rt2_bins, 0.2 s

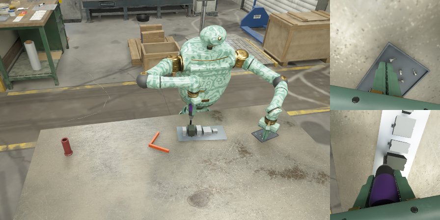R 400 -184 159, 0 0 -100, 96 29 0, 37. L 562 263 15, 0 0 -100, -80 -60 0, 2. Base. Camera 1588 -603 1090, -79 17 -59, 20 98 1

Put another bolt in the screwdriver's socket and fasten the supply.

0 128 128 128 128 128 128 208 128 128 128 128 128 128 254 128 128 128
